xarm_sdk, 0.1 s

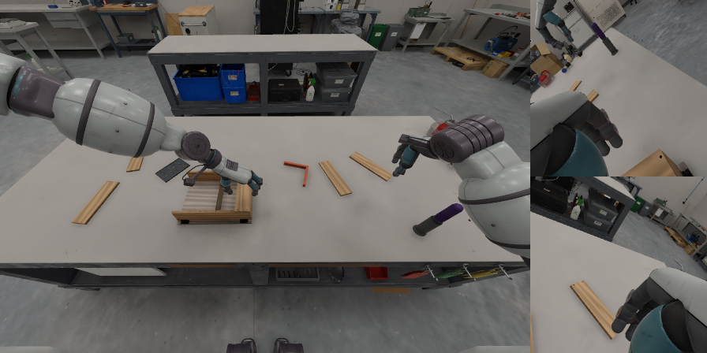R 616 -478 239, 5 -2 -100, 88 -47 5, 43, tips 21 27 153, 30 89 155, 5 90 154. L 571 87 148, 9 -3 -100, 0 100 -3, 72, tips 21 -12 153, 30 -104 155, 6 -104 155. Base. Head 0 50. Camera 181 -1 701, 64 0 -77, 0 -100 0
right.set_servo_cartesian([616.5, -477.8, 238.9, 176.9, -0.5, 61.9])
right.set_gripper_position(304)
right.move_thumb(21.0, 26.5, 153.2)
right.move_index(30.0, 89.4, 154.9)
right.move_middle(5.4, 89.7, 154.4)
left.set_servo_cartesian([571.4, 87.5, 147.8, -178.4, 5.3, -179.8])
left.set_gripper_position(515)
left.move_thumb(21.0, -11.6, 153.1)
left.move_index(29.8, -103.9, 154.8)
left.move_middle(5.8, -104.2, 154.7)
base.move(0.0, 0.0, 0.0)
head.move(0.0, 50.1)

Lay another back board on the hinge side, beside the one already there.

right.set_servo_cartesian([616.4, -477.9, 239.5, 176.9, -0.5, 61.9])
right.set_gripper_position(303)
right.move_thumb(21.2, 26.4, 153.2)
right.move_index(29.9, 88.7, 154.9)
left.set_servo_cartesian([572.4, 88.4, 152.8, -178.3, 5.3, -179.8])
left.set_gripper_position(517)
left.move_thumb(21.1, -11.3, 153.1)
left.move_index(29.8, -103.5, 154.8)
left.move_middle(5.8, -104.5, 154.7)
base.move(0.1, 0.0, 0.0)
